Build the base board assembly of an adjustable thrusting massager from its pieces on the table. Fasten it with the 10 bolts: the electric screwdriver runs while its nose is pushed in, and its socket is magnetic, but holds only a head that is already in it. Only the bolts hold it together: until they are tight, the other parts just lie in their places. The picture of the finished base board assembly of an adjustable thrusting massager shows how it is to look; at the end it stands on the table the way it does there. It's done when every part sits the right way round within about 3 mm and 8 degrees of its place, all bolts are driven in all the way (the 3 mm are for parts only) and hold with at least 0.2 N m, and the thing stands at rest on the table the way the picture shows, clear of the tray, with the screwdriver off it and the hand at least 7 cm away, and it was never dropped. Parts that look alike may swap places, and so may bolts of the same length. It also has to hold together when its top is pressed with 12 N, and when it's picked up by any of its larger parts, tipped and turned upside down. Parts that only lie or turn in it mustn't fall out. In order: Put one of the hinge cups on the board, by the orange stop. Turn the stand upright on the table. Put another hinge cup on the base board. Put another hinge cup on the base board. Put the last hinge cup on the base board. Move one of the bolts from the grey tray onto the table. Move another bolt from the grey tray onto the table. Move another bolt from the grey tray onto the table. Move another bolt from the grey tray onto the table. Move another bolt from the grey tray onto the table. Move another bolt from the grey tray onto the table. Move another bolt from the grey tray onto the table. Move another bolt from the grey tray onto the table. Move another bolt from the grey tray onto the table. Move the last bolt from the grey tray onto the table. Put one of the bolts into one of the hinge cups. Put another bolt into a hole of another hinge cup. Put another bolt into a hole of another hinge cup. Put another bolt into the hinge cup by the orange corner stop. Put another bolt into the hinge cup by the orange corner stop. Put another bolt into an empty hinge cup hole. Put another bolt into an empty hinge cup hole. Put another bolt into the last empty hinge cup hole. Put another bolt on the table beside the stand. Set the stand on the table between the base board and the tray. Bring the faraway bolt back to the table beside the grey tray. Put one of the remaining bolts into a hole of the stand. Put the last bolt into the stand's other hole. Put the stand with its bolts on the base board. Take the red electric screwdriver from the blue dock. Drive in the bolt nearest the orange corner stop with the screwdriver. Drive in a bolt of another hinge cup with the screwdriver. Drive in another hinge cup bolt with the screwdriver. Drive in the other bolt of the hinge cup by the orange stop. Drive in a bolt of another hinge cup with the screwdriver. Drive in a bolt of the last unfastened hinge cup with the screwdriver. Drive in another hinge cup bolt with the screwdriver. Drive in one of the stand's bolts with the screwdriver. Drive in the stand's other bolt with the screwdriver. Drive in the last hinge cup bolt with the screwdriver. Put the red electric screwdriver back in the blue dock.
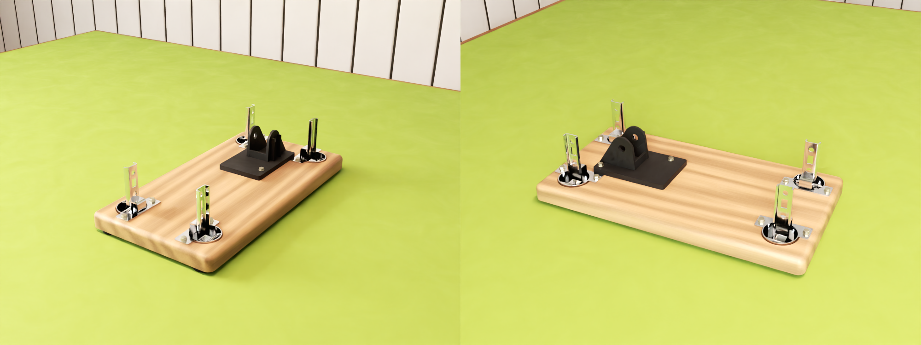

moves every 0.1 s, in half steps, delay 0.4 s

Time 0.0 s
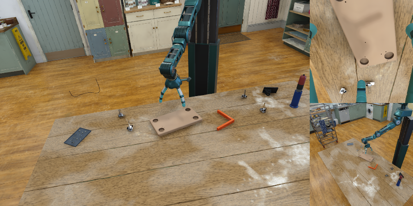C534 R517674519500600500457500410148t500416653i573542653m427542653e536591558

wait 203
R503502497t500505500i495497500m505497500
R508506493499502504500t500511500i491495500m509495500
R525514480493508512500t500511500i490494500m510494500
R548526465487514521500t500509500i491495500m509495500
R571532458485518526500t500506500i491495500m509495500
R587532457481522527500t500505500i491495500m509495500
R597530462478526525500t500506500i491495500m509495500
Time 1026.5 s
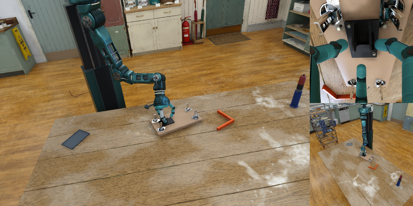C534 R502697506515599500522497598052t500466653i530517653m470517652e437638552

R500480500
R500490500
hold
hold
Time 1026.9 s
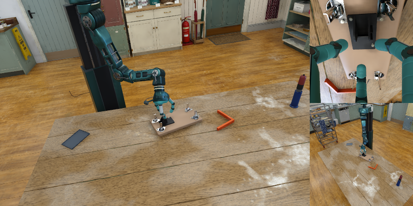C534 R502689507515599500522497598052t500466653i530517653m470517652e438638552

hold
hold
hold
B499500502
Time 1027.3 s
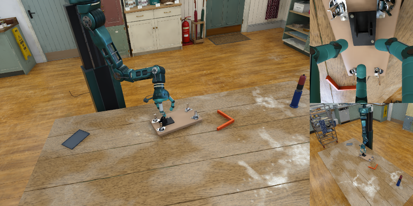C534 R502686507515599500522497598052t500466653i530517653m470517652e438638552

R503500503500498500500 B494500508
R508498512500496500500 B487500518
R514498527500494500500 B480499529
R519496536500492500500 B473499540
R520498538500490500500 B466499548
R517498535500492500500 B460498556
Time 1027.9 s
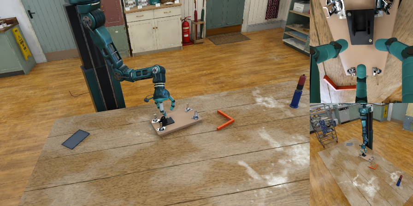C534 R503687510515599501519496598052t500466653i530517653m470517652e438638553

R514498533499492498500 B456497565
R512498532499492498500 B452497570
R506498527500494500500 B448496573
R504498522500496500500 B446496577
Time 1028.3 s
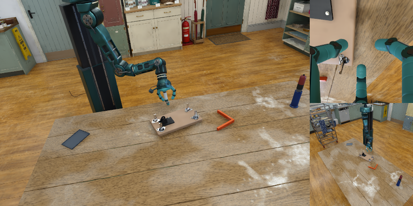C534 R508687541514599504500496600052t500466653i530517653m470517652e436638568

R501498516 B445496578
R498500509502498499500 B445496577
B446496576
R498500494 B448496574
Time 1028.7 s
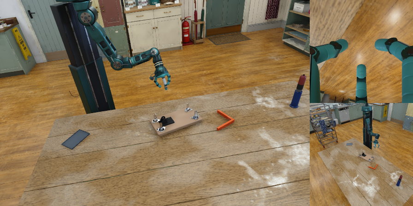C534 R502686589513599507474496596052t500466653i530517653m470517652e426637594

R501500489500502500500 B451496569
R502500485 B455497563
R504500478500504500500 B460498555
R506500471500506500500 B466498548
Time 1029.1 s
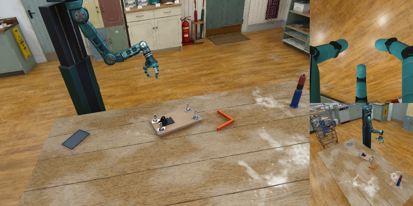C534 R482686633511599511451496587052t500466653i530517653m470517652e408637618

R509500468500508500500 B472498540
R510500465500508500500 B479499529
R511502461500508500500 B487499517
R513502459500508500500 B494499509
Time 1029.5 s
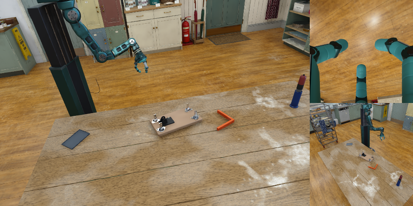C534 R461686658509599512437497578052t500466653i530517653m470517652e388637634

R514502462501508502500 B501499504
R511502474501506502500 B508499504
R507502488500504500500 B515499507
R502502499 B522500510
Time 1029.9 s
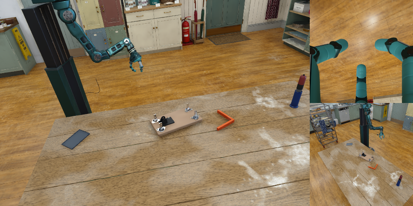C534 R452686662509599512436497577052t500466653i530517653m470517652e378638638

R500502506500498500500 B528500514
R500502508 B533500515
R500500508500498500500 B539500516
R500500506500498500500 B545501518
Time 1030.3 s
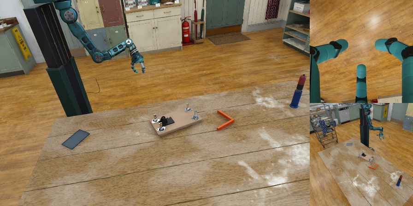C534 R457686656510599512439496579052t500466653i530517653m470517652e381638636

R500502506 B550501520
R502502506 B555501519
B559501520
R501500504500498500500 B562502522
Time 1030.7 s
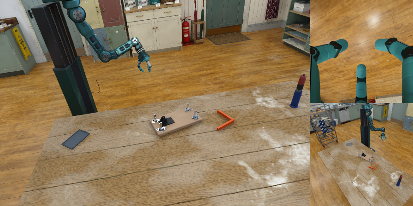C534 R471686660509599512435497576052t500466653i530517653m470517652e394638635

R499502504 B565502523
B568502521
B571502521
B572502522
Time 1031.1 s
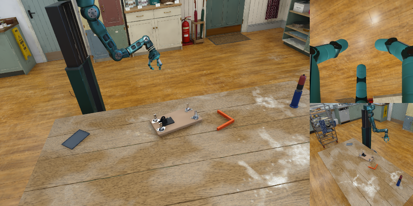C534 R493686665508599513431496572052t500466653i530517653m470517652e417638635

B573502522
B573502521
B572502521
R500498500 B571502520
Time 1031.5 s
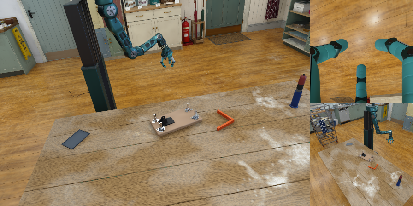C534 R520686672508599514425497567052t500466653i530517653m470517652e446638637

B570502519
R501500498 B568502518
B565502518
R501500498 B562501517
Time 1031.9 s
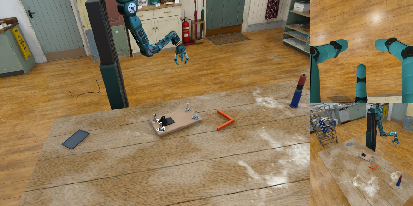C534 R548686680506599514421496561052t500466653i530517653m470517652e476638640

R501498498500502500500 B557501515
R499498496 B553501515
B548501514
R499500496 B544501512
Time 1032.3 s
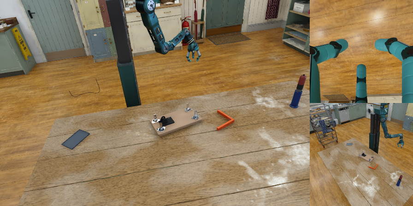C534 R574686689505599514418496556052t500466653i530517653m470517652e505638645

R501498496 B538501511
R503498495500502500500 B532501509
R503498495 B526501506
R502498493500502500500 B520501504
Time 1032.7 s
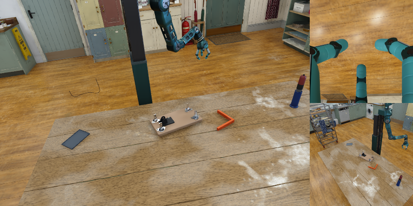C534 R594686696505599515416496553052t500466653i530517653m470517652e527638650

R502498491500502500500 B513501503
R500498494 B507501501
R500498494499502498500 B503501498
R503500491499504498500 B504500492
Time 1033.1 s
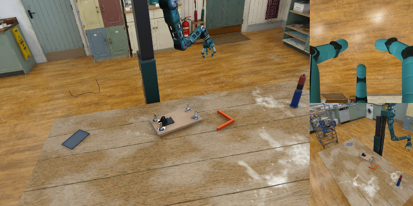C534 R606686700504599515415496552052t500466653i530517653m470517652e541638654

R508500485500504500500 B509500483
R516500478501506502500 B515500473
R523502472501508502500 B519500462
R524502468500508500500 B523499453
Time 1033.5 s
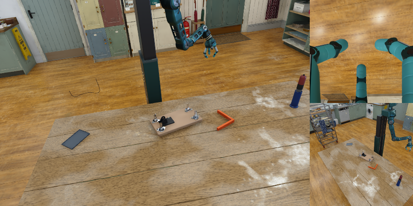C534 R610686699505599514416497554052t500466653i530517653m470517652e545638654

R517502466500508500500 B527499444
R513500467500508500500 B531499438
R510500472500508500500 B534498431
R511500474500508500500 B537497424
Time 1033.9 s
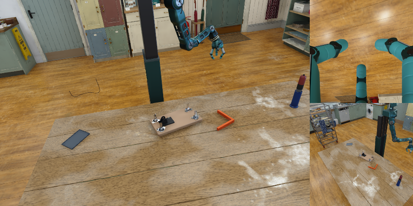C534 R625686685506599514424496564052t500466653i530517653m470517652e553638651

R509502474500506500500 B540497420
R504500480500504500500 B541497419
R502500485 B542496416
R499500490500502500500 B542496415
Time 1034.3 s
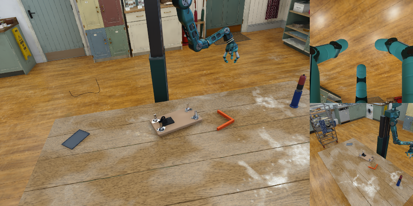C534 R648686657510599512442496581052t500466653i530517653m470517652e569638642

R498500494 B542496417
B542496419
R501498502 B541496422
R502500506 B540497426
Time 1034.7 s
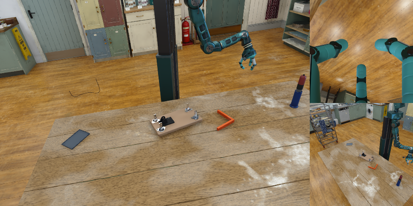C534 R668686620512599509466496594052t500466653i530517653m470517652e588638627

R502500512500498500500 B537497431
R503498516500496500500 B534497435
R503498516499494498500 B531497442
R506498519499494498500 B527498450
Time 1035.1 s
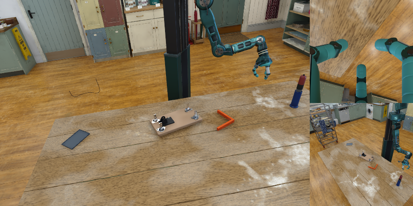C534 R679686582514599506490496599052t500466653i530517653m470517652e603638608

R509500524500494500500 B523498458
R513498528500494500500 B519498465
R512498526500494500500 B515499474
R513498528500492500500 B510499483
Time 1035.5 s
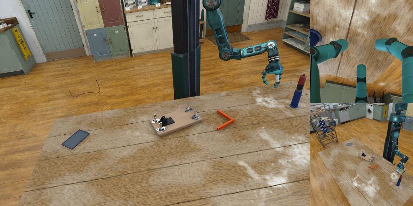C534 R682686554515599503506496600052t500466653i530517653m470517652e611638592

R513500529500492500500 B505499491
R513500529500492500500
R511498524500494500500
R507498517
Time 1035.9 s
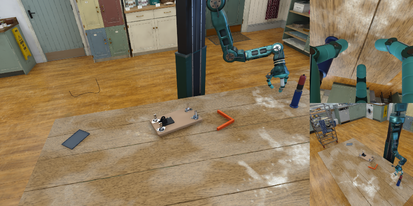C534 R685686543515599502511496599052t500466653i530517653m470517652e616638582

R504500507500498500500
hold
hold
hold
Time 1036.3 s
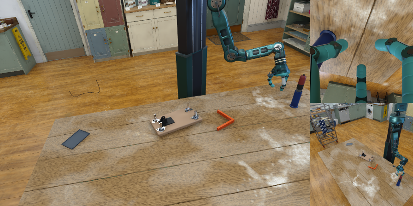C534 R687686548515599503507496600052t500466653i530517653m470517652e617638582

R499500502
R501500502
hold
B500500500
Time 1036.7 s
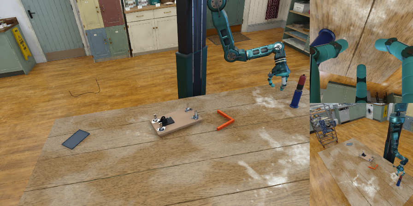C534 R688686548515599503506496600052t500466653i530517653m470517652e617638583

hold
Rt500499500i501500500
R499494498t500496500i504502500m497502500
R503484497t500496500
R509460489501502502500
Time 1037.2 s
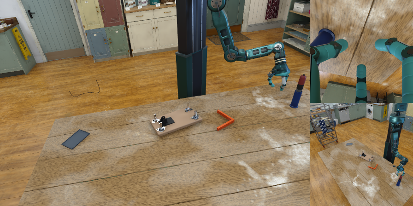C534 R688686548515599503506496600052t500466653i530517653m470517652e618638583

R515434481499504504500
R522416475500504506500
R527404473500504506500
R531404472500504506500
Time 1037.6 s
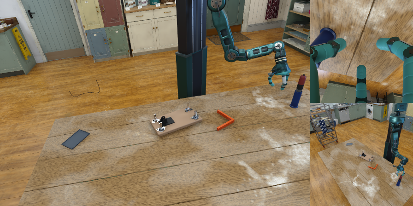C534 R688684548515599503506496600059t500462653i533519653m468519652e618638582

R532408469500504506500
R535424464498506509500
R538442459498506509500
R541466456498508509500
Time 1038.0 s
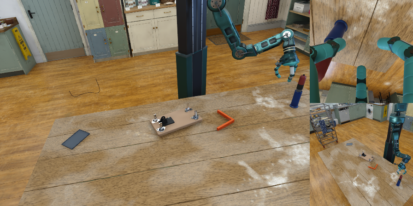C534 R693665542511599502510497599060t500462653i533519653m467519652e629633578

R545488455498508509500
R535502464498506507500
R520506477
R508506491498502501500
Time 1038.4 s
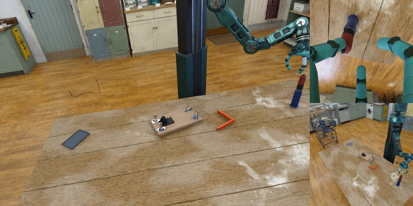C534 R701650534505600501514498599060t500462653i533519653m467519652e643622572

hold
hold
R500500500
hold
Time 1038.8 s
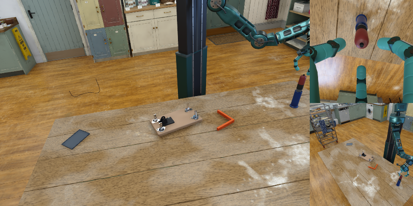C534 R707650527500600500518500598060t500462653i533519653m467519652e651613567

hold
hold
hold
hold
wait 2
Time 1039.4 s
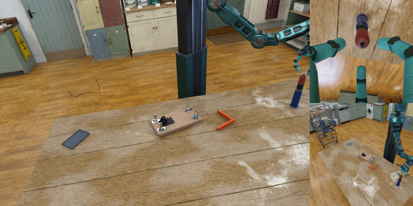C534 R707650527500600500518500598060t500462653i533519653m467519652e652613567

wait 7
R500508500
R498524501
R496534499
R496536501
R498540501t500505500i495497500m504498500
R498552501t500506498i493496498m507496498
R498558501500498500500t500514496i482490494m517490494
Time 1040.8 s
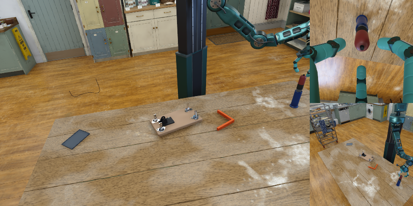C534 R707654527500600500518500598060t500462653i533519653m467519652e651614567

R500560500t500522492i474485488m526485488
R500560500t500516495i480489492m519489492
R496562501t500490504i511507505m489507506
R493574504t500487505i514508507m486508507
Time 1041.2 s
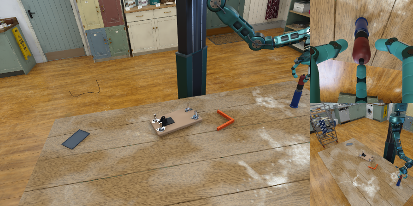C534 R706664527500600500518500598049t500467652i528516652m472516651e649616568

R500562500t500487504i516509506m484509506
R509522495t500496501i506503502m493504502
R502508499t500501500i500500499m500500499
R496506501t500503499i497498499m504498499
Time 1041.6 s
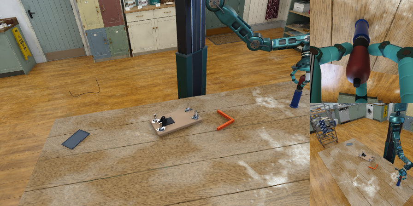C534 R705675528501600500518500598035t500472651i521512650m478513650e648617568

R496508501
R500510500
hold
hold
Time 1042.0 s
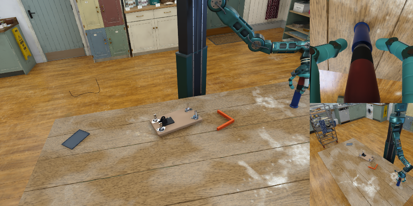C534 R706681527500600500518500598054t500465653i530518653m468518653e648618568

hold
hold
hold
Rt500504500i496498500m504498500
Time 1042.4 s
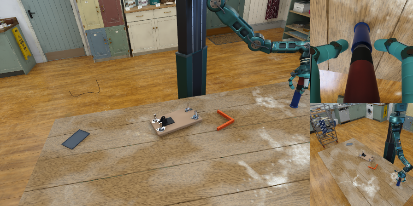C534 R707681527500600500518500598050t500467652i529517653m471517653e648617568

Rt500509500i492495500m509495500
Rt500512500i489494500m511494500
Ri492496500
Rt500507498i490494496m510494496
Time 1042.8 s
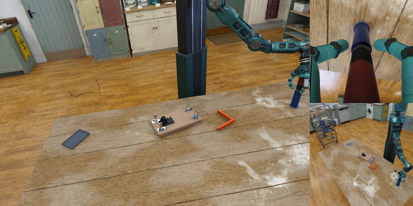C534 R706681527500600500518500598050t500467652i529517653m471517653e648617568

Rt500514493i481489489m519489489
Rt500522488i472484481m528484481
Rt500522488
Rt500521489
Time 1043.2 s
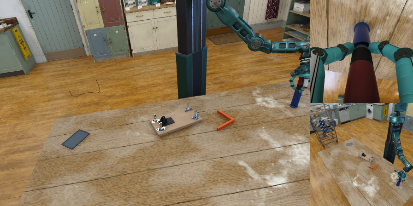C534 R706681527500600500518500598028t500478652i519511653m481511653e648617568

hold
hold
hold
hold
hold
hold
hold
Rm527484482
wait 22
Rm526484482
R498502501m526484482
R499494502m526484482
R499480502m526484482
R499458502m526484482
R499440502m526484482
R501438502m526484482
R502442499m526484482
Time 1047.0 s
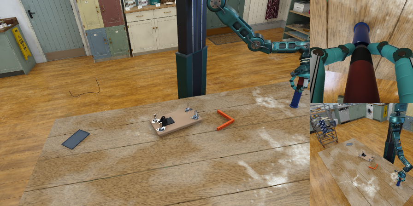C534 R706681527500600500518500598024t500480651i517510652m482510652e648618569

R502444499m526484482
R501444498m526484482
R499442498m526484482
R498444501m526484482
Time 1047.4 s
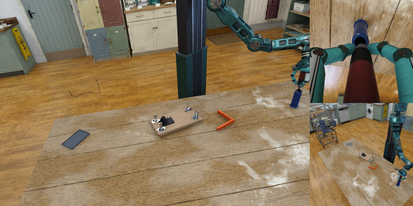C534 R706671528500600500518500598024t500480651i518510652m482510652e648618569

R496448501m526484482
R489458499500502500500m526484482
R474476495499506498500m526483482
R455494495499508498500m526483482
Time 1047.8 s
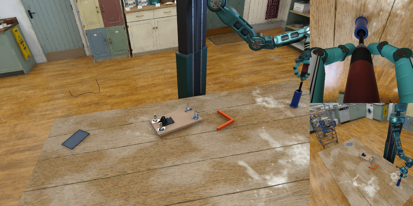C534 R706659528500600500518500598024t500480651i517510652m482510652e649616568

R440502495499508496500m526483482
R425504494497510497500m526483482
R410504492497512497500m526483483
R399506491497514497500m526483483
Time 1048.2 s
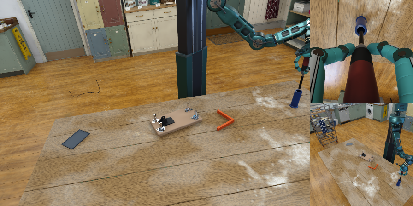C534 R704650527501600500520500598024t500480651i517510652m482510652e649616568

R393508493499516498500m526483482
R394508495500516500500i474484483m526483482
R396508494498516499500i474484483m526483482
R397506491498516499500m526483482
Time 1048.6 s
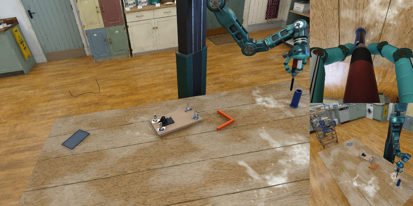C534 R688651526504600497527501596024t500480651i517510652m482510652e638625569

R397506490498516501500m526483482
R397508490499516502500m526483482
R397508490499516502500m526483482
R397508491499514502500i474484482m526483482
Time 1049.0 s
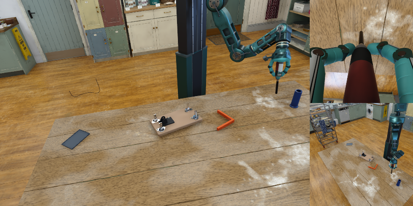C534 R665653524506600495538502592024t500480651i517510652m482510652e622634571

R395506492499516502500i474484482m526483482
R395506492499516502500i474484482m526483482
R395506492499516504500i474484482m526483482
R395506490499516504500i475484482m526483482
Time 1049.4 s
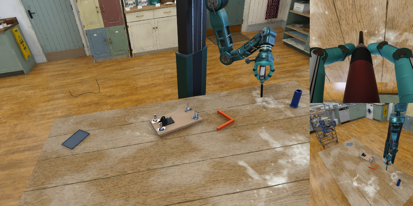C534 R642655522506600494549503587024t500480651i517510652m482510652e609639575

R395508490499516504500i475484482m526483482
R395510490501516504500i475484482m526483482
R393512491501516504500i475484482m526483482
R391512491501516504500i475484482m526483482
